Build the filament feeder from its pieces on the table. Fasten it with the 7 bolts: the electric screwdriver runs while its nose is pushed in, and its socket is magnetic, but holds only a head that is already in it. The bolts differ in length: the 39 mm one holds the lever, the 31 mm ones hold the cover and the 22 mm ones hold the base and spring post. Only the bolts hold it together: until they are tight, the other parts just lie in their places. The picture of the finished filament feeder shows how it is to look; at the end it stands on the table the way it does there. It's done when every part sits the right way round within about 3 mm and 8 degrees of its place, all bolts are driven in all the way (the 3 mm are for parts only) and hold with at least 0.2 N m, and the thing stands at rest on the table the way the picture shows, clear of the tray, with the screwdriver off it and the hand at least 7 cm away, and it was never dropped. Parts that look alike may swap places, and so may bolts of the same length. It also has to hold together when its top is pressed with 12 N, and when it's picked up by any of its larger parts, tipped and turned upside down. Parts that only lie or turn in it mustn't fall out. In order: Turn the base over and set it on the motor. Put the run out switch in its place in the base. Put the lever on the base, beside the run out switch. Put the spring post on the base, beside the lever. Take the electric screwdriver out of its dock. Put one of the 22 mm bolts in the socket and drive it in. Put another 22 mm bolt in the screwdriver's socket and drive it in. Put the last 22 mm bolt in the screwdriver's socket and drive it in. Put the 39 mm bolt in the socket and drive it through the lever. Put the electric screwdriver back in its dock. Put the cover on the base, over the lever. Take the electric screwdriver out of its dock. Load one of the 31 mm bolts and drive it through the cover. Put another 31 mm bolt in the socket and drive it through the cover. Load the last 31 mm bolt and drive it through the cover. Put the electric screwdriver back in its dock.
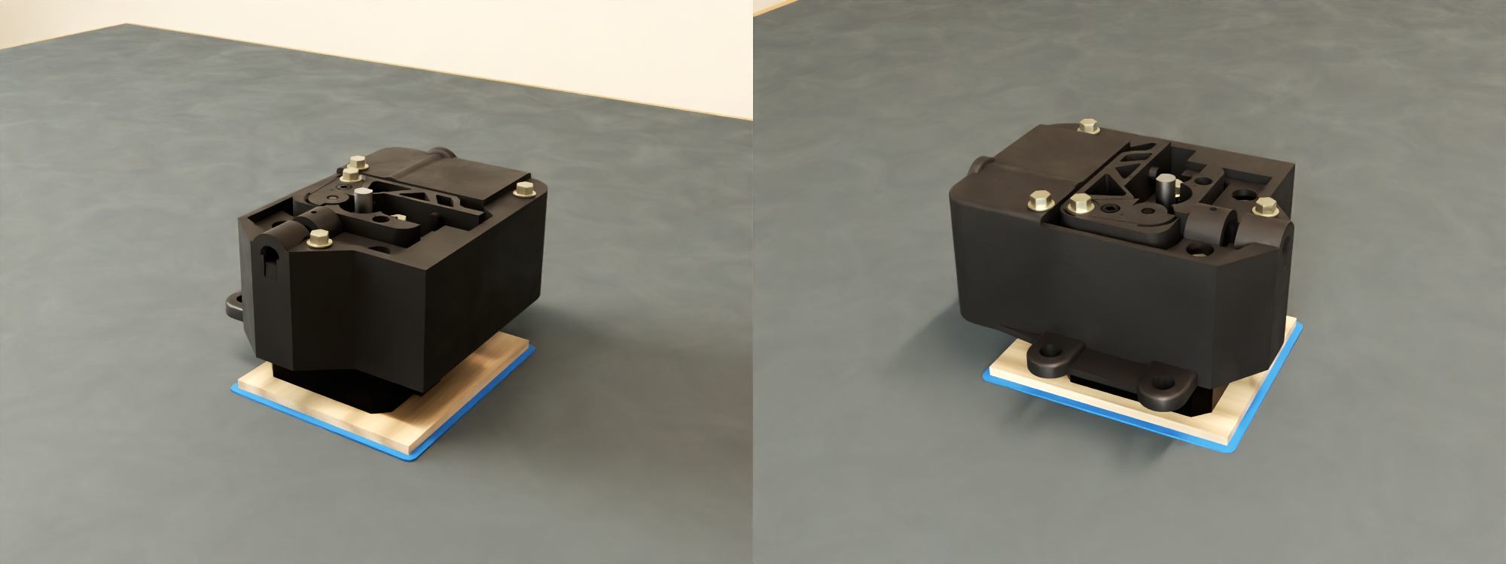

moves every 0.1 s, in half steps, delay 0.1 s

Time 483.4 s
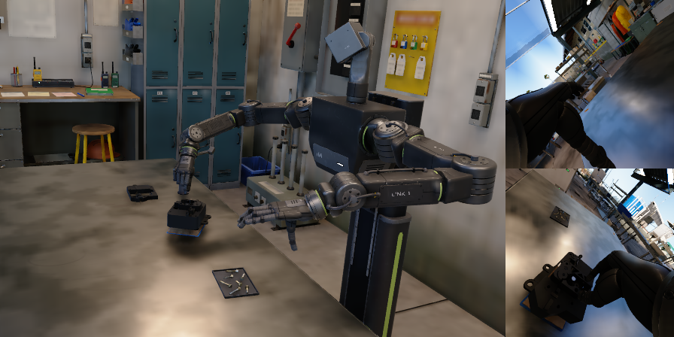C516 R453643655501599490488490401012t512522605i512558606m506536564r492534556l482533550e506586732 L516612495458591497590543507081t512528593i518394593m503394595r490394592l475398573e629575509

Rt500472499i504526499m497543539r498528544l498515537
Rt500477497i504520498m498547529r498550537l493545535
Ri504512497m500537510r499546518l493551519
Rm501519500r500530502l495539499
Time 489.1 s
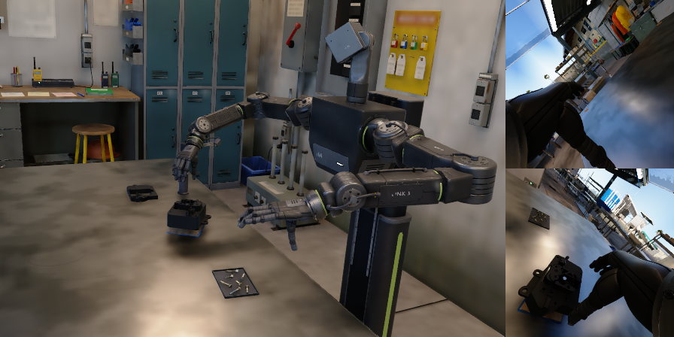C516 R453634662498598481469481407081t512491604i518587605m504588605r489588602l477587586e514579739 L516611495458590497590543507081t512528593i518394593m503394595r490394592l475398573e629575509

R500438549479542499500
R502438548478542500500
R503438547478544500500
R503436547478544500500
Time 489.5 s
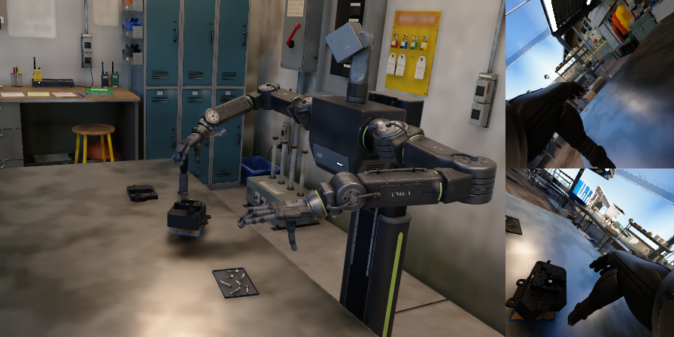C516 R452622671491595469444469423081t512491604i518587605m504588605r489588602l477587586e524570745 L516612495458590497590543507081t512528593i518394593m503394595r490394592l475398573e629575509

R503438547478542500500
R503438550478542500500
R503442550478540500500
R503446550476540501500
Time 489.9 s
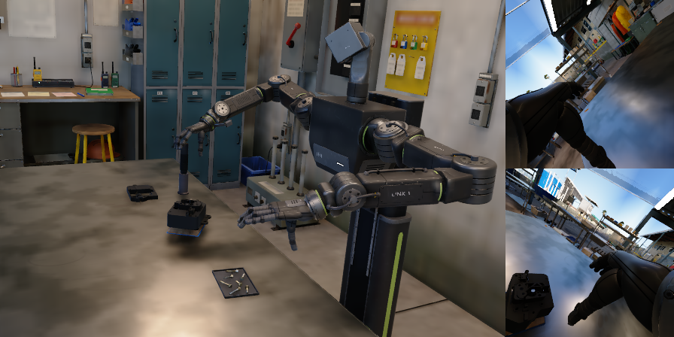C516 R452612678482590461427461444081t512491604i518587605m504588605r489588602l477587586e534561749 L516611495458590497590543507081t512528593i518394593m503394595r490394592l475398573e629575509

R502452553474540502500
R503454555471538501500
R503460556470536502500
R503464559468534503500
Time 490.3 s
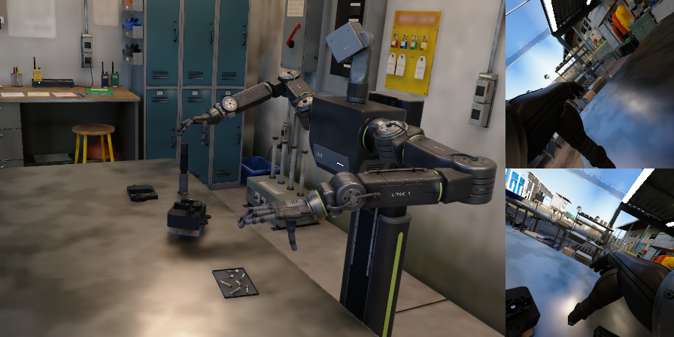C516 R452604687472584453417454468081t512491604i518587605m504588605r489588602l477587586e544556750 L516612495458591497590543507081t512528593i518394593m503394595r490394592l475398573e628575509

R502470562467532505500
R502476562465532506500
R503482564463530507500
R501490564462528508500
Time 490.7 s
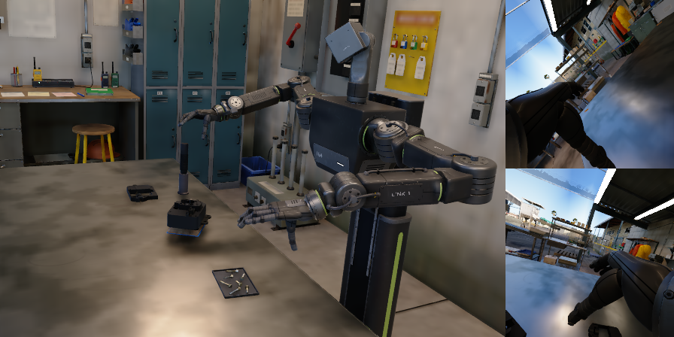C516 R451598697460572444415448494081t512491604i518587605m504588605r489588602l477587586e554561753 L516611495458591497590543507081t512528593i518394593m503394595r490394592l475398573e628575509

R501496564460526509500
R503500564460524509500
R503504564460522509500
R503510564460520509500
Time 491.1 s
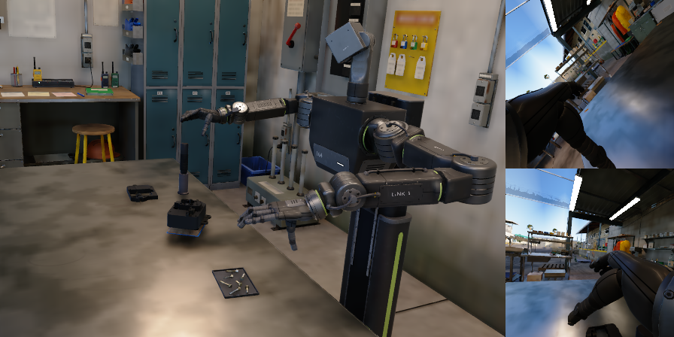C516 R451597708447556436418446519081t512491604i518587605m504588605r489588602l477587586e563576753 L516611495458591497590543507081t512528593i518394593m503394595r490394592l475398573e628575509

R503518568457518508500
R500530572456516506500
R500544576453514505500
R498560581453510503500
